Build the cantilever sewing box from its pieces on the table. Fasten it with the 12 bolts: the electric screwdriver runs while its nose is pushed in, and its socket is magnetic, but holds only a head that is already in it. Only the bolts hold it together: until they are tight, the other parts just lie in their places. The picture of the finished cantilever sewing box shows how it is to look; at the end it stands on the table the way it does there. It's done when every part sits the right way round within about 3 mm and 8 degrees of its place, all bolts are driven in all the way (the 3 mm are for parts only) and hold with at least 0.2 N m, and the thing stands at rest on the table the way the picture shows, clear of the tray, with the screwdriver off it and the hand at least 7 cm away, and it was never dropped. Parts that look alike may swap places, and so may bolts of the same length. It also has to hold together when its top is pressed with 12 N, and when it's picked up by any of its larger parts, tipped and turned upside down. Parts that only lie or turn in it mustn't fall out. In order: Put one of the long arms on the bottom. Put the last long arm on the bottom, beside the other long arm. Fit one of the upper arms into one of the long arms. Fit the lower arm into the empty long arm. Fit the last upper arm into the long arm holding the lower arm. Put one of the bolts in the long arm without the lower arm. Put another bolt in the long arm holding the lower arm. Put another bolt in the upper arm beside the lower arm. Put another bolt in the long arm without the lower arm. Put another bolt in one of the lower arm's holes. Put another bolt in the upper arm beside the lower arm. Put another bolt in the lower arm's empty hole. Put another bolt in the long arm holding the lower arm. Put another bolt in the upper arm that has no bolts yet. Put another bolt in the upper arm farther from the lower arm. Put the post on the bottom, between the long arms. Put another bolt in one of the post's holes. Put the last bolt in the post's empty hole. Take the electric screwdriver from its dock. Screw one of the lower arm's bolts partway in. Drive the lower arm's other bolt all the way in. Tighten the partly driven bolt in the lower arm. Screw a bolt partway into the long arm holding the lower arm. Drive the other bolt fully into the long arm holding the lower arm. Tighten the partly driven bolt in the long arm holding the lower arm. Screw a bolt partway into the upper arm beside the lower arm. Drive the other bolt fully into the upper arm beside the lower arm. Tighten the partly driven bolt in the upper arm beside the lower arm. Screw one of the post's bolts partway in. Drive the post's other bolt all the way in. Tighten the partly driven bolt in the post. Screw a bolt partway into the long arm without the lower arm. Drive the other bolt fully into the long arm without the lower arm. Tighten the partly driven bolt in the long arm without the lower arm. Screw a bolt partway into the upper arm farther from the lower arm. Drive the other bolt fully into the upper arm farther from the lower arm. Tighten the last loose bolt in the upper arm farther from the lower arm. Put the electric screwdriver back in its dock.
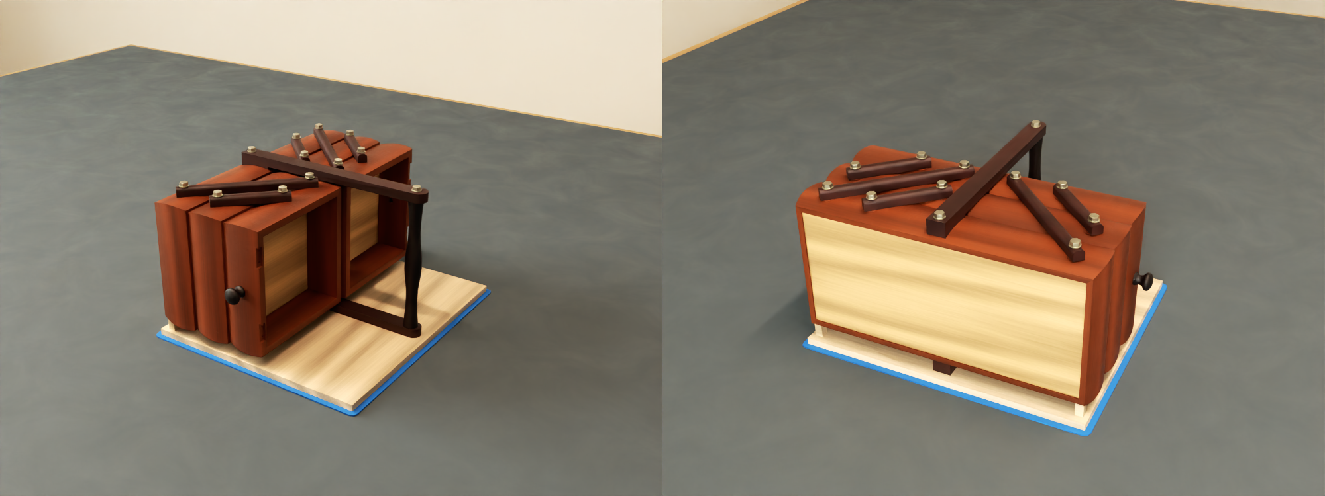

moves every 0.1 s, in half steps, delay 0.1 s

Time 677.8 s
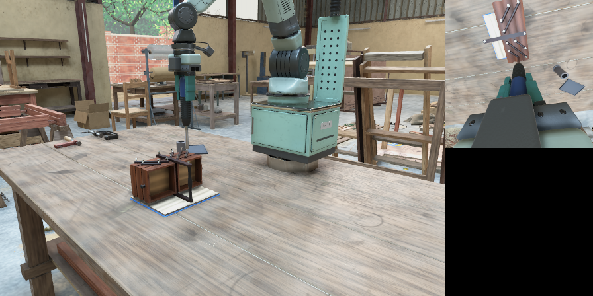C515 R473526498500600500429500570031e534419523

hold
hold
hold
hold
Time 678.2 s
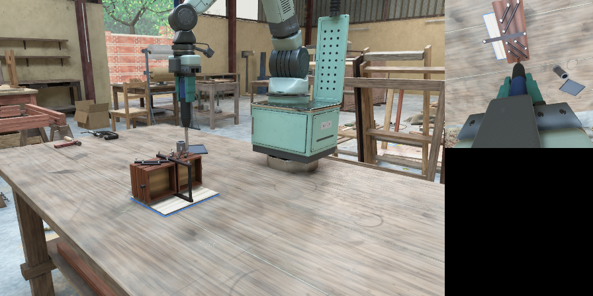C515 R473527498500600500429500570031e533420523

hold
hold
hold
R500502500
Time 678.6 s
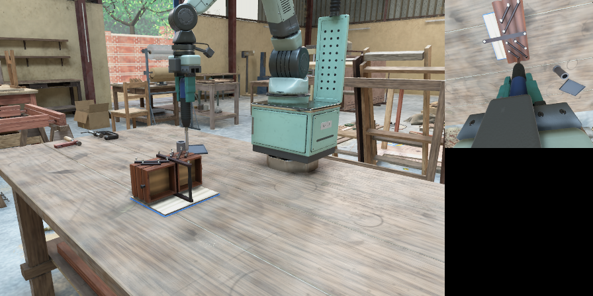C515 R473527498500600500429500570031e533420523

R500504500
R500508500
R500510500
hold
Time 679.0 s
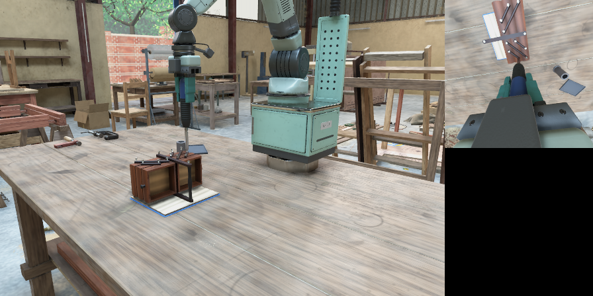C515 R473528498500600500429500570031e533420523

hold
hold
hold
hold
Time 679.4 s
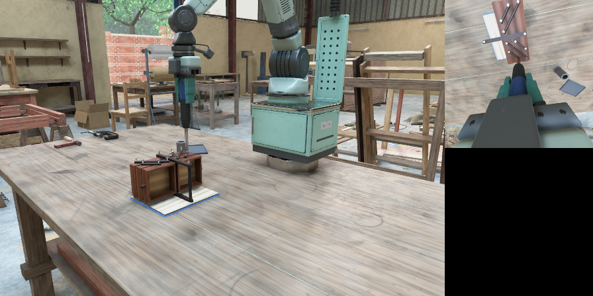C515 R473528498500600499429500570031e533420522

hold
hold
hold
hold
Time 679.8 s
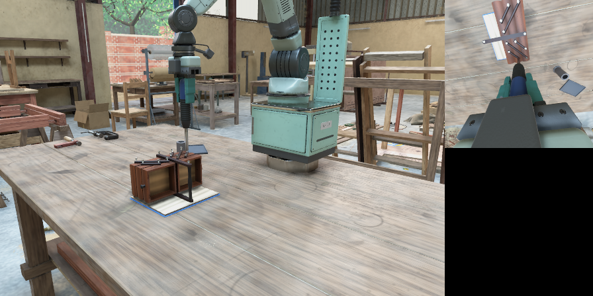C515 R473528498500600499429500570031e533420522

hold
R500502500
hold
R500504500
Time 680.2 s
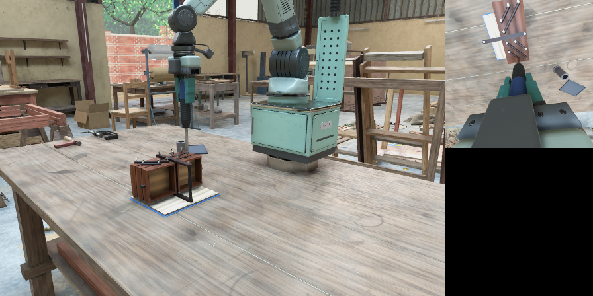C515 R473528497500600500429500570031e533420522

R500506500
hold
R500506500
hold
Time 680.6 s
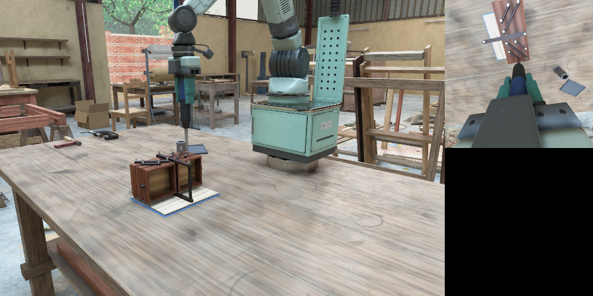C515 R473528497500600500429500570031e533420522

hold
hold
hold
hold
